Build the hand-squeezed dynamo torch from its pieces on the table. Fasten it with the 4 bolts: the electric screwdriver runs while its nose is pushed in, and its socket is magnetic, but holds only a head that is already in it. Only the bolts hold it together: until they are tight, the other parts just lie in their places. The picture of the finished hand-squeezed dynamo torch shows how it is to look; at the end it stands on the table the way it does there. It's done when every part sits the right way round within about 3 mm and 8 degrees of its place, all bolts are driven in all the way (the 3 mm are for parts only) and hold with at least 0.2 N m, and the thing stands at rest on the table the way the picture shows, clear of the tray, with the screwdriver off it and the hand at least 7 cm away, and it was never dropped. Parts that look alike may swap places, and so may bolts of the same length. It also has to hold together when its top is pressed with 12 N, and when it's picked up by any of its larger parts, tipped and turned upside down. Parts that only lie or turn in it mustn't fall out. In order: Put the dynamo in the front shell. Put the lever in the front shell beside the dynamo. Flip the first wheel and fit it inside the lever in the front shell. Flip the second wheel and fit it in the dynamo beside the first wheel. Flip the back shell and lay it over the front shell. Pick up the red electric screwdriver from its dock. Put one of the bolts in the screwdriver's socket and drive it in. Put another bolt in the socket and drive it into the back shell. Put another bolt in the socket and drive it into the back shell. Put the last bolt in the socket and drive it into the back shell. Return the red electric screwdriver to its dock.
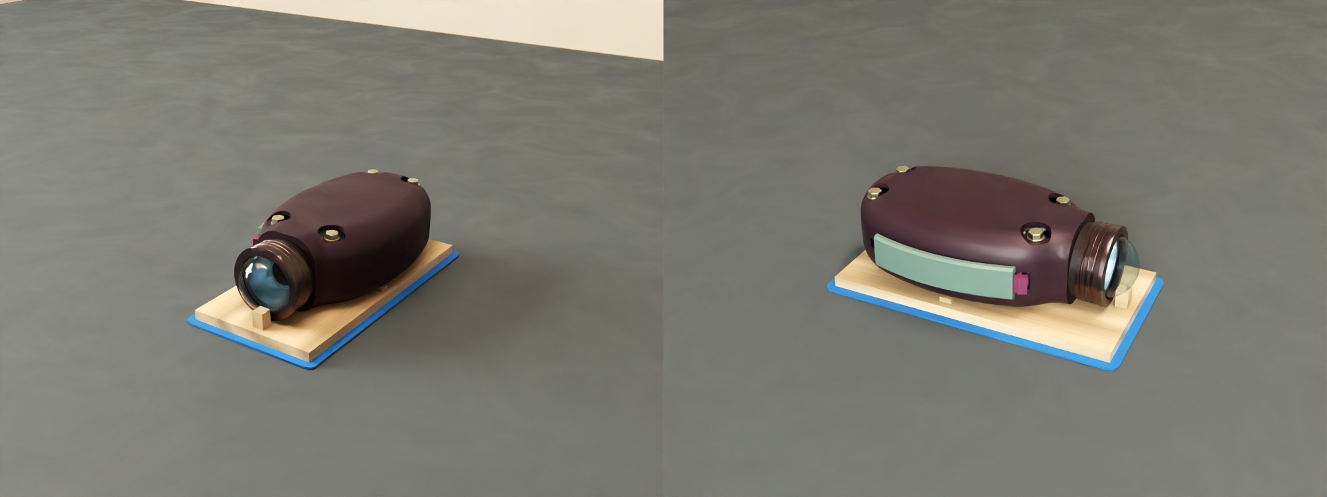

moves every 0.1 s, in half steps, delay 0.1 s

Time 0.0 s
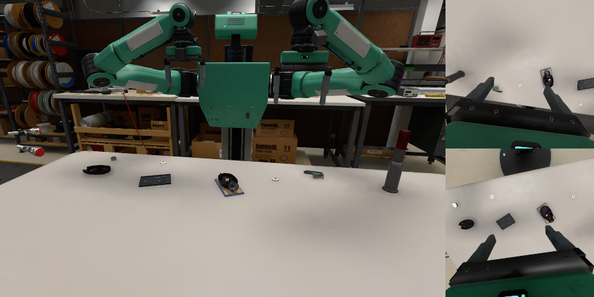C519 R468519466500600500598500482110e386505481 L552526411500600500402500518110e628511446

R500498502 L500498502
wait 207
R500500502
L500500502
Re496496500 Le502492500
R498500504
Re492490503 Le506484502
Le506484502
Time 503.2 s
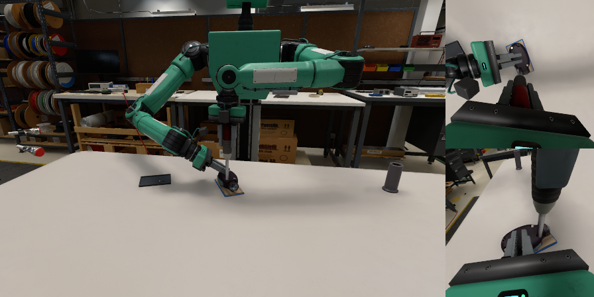C519 R506592444585553500500500400010e405555520 L504564434500600500596500472030e596506445

hold
hold
L502508502
R500506502
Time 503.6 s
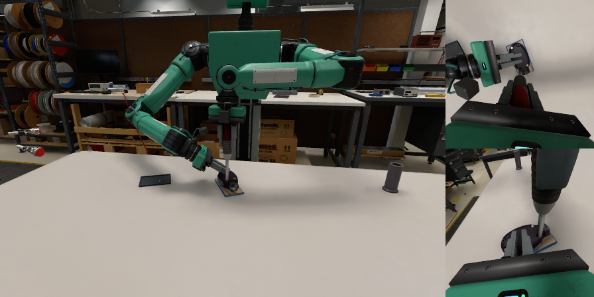C519 R506592444585553500500500400010e405555520 L504564434500600500596500472030e596506445

L502508502
R500504502500500502500 L502510502
hold
hold
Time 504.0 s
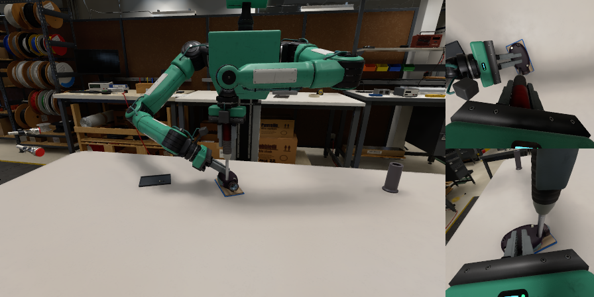C519 R506592444585553500500500400010e405555520 L504564434500600500596500472030e596506445

hold
hold
hold
hold
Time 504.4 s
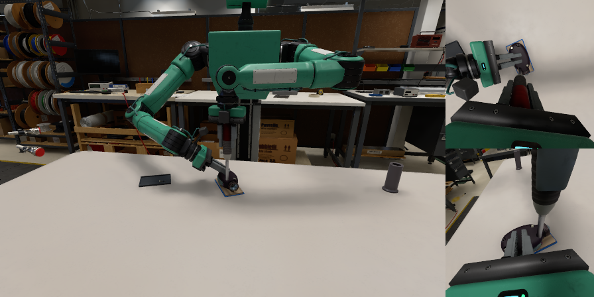C519 R506592444585553500500500400010e405555520 L504565434500600500596500472030e596506445

L502510502
hold
hold
hold
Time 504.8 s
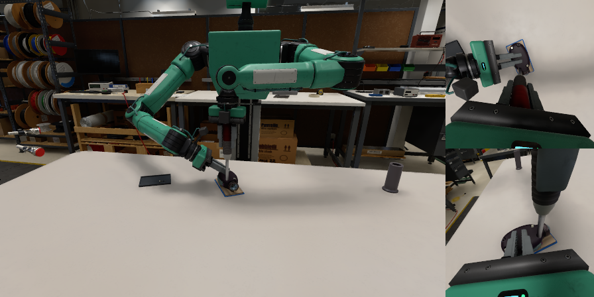C519 R506592444585553500500500400010e405555520 L504565434500600500596500473030e596506445

hold
hold
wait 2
Le499544508
hold
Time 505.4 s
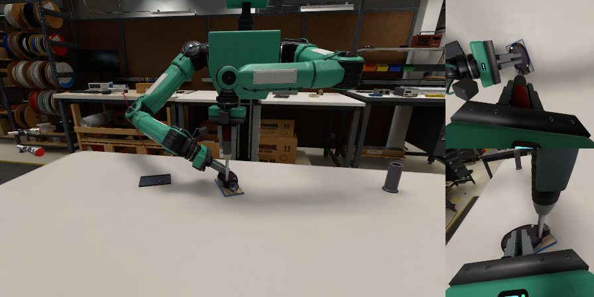C519 R505592444585553500500500400010e405555520 L504565434500600500596500472030e596506445

L502510502500500500500
hold
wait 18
L502504502
L502490502
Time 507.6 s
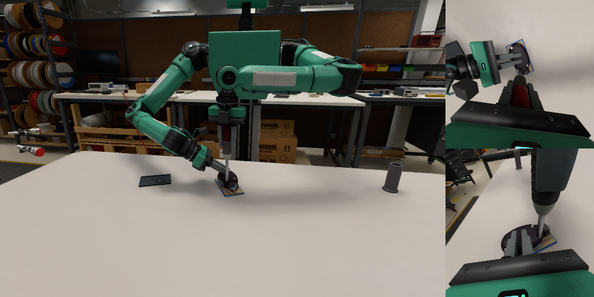C519 R505592444585553500500500400010e405555520 L504565434500600500596500472030e596511446

R502504502 L502472502
L500450502
L498422502
L496406502
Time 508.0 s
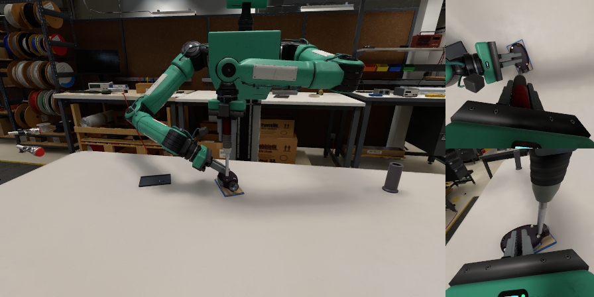C519 R506592444585553500500500400010e405555520 L504557434500600500596500472030e596508446

R500496504 L496398504
R498482502 L500392506
R494462500504504504500 L503394516e496434496
R482446499514510507500e479468489 L502402530e500422498
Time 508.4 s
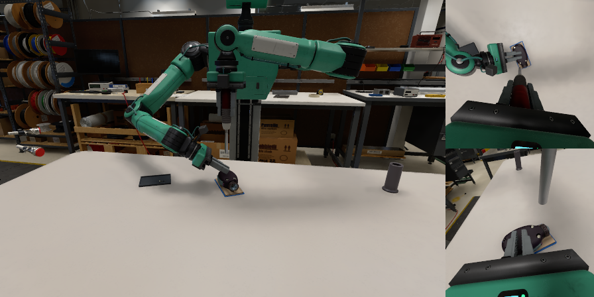C519 R505590444585553500499500400010e404554520 L503536434500600500596500472030e594497444

R474446502527518510500 L501418542e500422500
R470458506541528517500e469464482 L501440550e502434504
R468462504549538521500 L499452552
R466480506554544523500 L501476550
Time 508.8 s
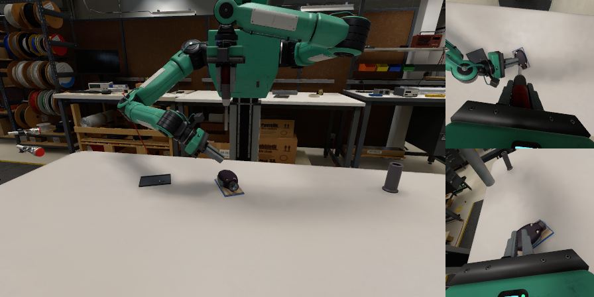C519 R499580445579561499482522404010e399545518 L503520443500600499596500472030e595481444

R462480502552546525500 L499480542
R460492507550548525500 L498488534
R458496507548550523500 L500490524
R454500507546552523500
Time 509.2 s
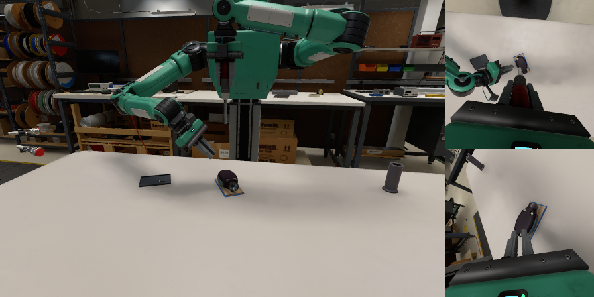C519 R491577445567574499446548431010e393537516 L502517451500600500596500472030e594478444

R454502507542554523500
R454506507540556524500 L502498502
R456506507538558524500
R456506509536558524500
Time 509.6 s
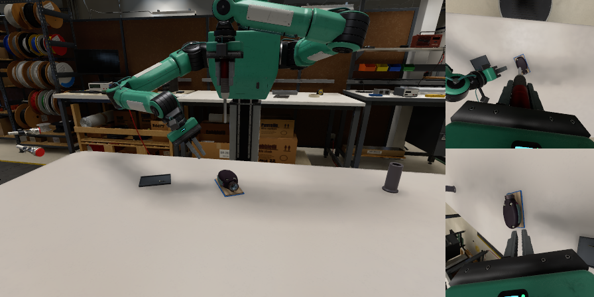C519 R481578446553585500418551474010e390531516 L502517452500600500596500472030e593478444

R456504509533560522500
R455506511529562522500
R453508511528564524500
R454510509524564525500
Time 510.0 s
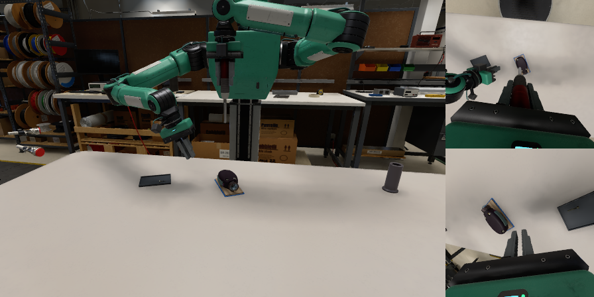C519 R471580448539592500411537525010e387528517 L502517452500600500596500472030e593478444

R456512509522564525500
R456514509519564523500
R456518509515566523500
R460520509511564523500
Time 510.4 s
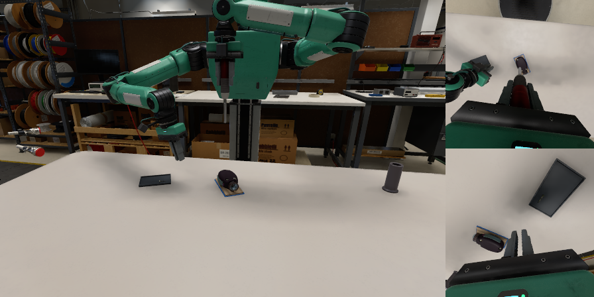C519 R461583449522598500429516568010e386526518 L502517452500600500596500472030e593478444

R468520508509560521500
R474520506507554520500e505502492
R480522503505548518500
R488526501503540514500
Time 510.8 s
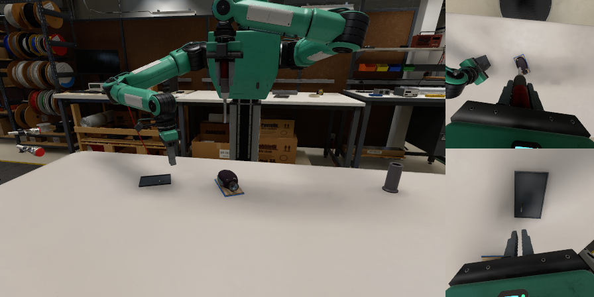C519 R454588450507600500463503593010e386526518 L502517452500600500596500472030e593478444

R496528502501528510500
R500526502498516506500
R502516502
R502506502500502502500
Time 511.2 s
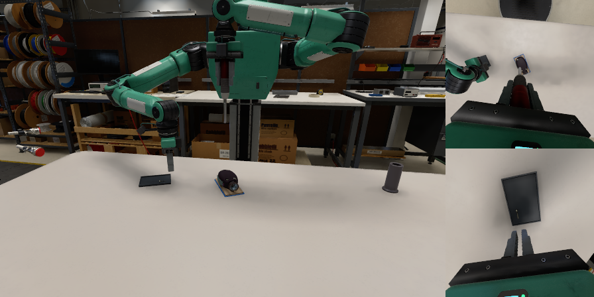C519 R452593450501600499480501598010e387529517 L502517452500600500596500472030e593478444

R502500502
hold
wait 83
R496502500500498500500
R488508501500496500500
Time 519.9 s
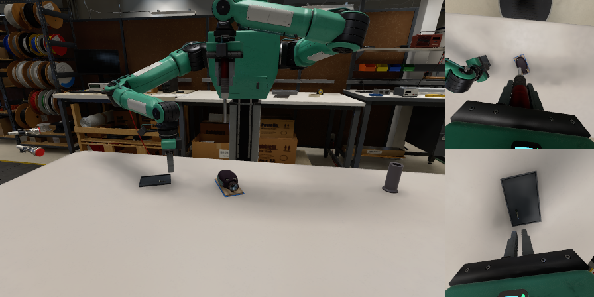C519 R452594450500600500480500598010e388529517 L502517452500600500596500472030e593478444

R482514499500492500500
R480516497500490500500
R480518497500490500500
R484520497498492500500
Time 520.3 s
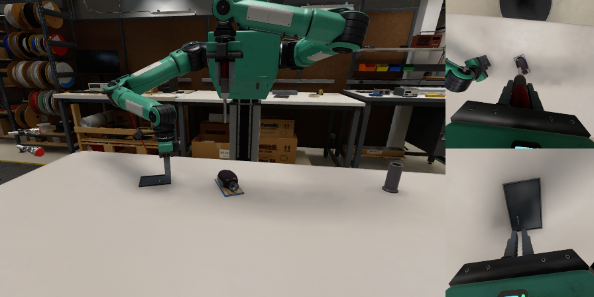C519 R449597450501600500475500597010e387529519 L502517452500600500596500472030e593478444

R490518499498494500500
R494514500
R498508500
hold
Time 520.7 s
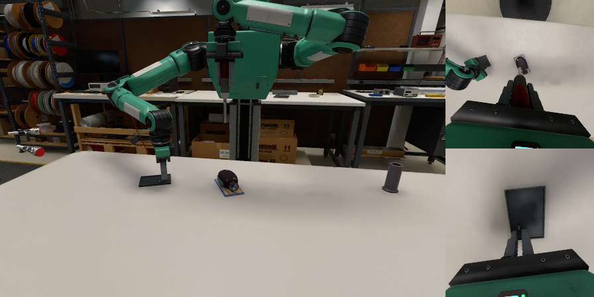C519 R446601449501600500471501596010e386530520 L502517452500600500596500472030e593478444

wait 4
R502498502
R502500502
R502502504
R504502504
